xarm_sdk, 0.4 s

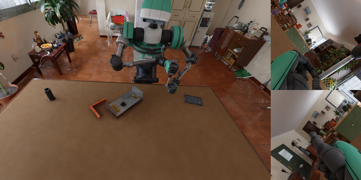R 472 168 1101, 45 89 9, 88 -46 13, 0, tips 65 95 80, 21 36 68, 5 32 57, -12 29 53, -27 35 66. L 451 105 912, 34 -92 21, -92 -37 -10, 0, tips 18 -39 106, 19 -52 108, 7 -45 63, -10 -43 56, -22 -42 51. Base. Camera 1157 -175 1515, -74 5 -68, 1 100 7
right.set_servo_cartesian([471.6, 167.6, 1100.8, 55.4, -81.1, -172.7])
right.set_gripper_position(0)
right.move_thumb(65.3, 94.6, 79.7)
right.move_index(21.3, 35.7, 67.7)
right.move_middle(5.4, 31.5, 57.4)
right.move_ring(-11.5, 29.0, 52.9)
right.move_little(-27.3, 34.8, 66.4)
left.set_servo_cartesian([451.2, 105.1, 912.3, -25.2, -76.5, 136.4])
left.set_gripper_position(0)
left.move_thumb(18.2, -38.9, 105.7)
left.move_index(19.1, -51.5, 107.6)
left.move_middle(6.7, -44.6, 63.0)
left.move_ring(-9.9, -42.8, 55.7)
left.move_little(-22.0, -41.9, 51.1)
base.move(0.0, 0.0, 0.0)

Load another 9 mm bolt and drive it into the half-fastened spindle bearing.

right.set_servo_cartesian([471.4, 167.7, 1101.3, 57.2, -81.1, -174.5])
right.move_thumb(64.0, 95.3, 79.7)
right.move_index(21.6, 37.3, 63.9)
right.move_middle(5.2, 34.9, 56.8)
right.move_ring(-11.9, 31.0, 49.8)
right.move_little(-27.0, 36.4, 63.1)
left.set_servo_cartesian([451.2, 105.2, 912.6, -25.3, -76.5, 136.5])
left.set_gripper_position(3)
left.move_thumb(18.2, -41.4, 104.7)
left.move_index(20.1, -49.0, 105.7)
left.move_middle(6.7, -43.8, 63.6)
left.move_ring(-9.9, -42.3, 57.2)
left.move_little(-21.2, -41.1, 51.7)
base.move(0.0, -0.1, 0.0)
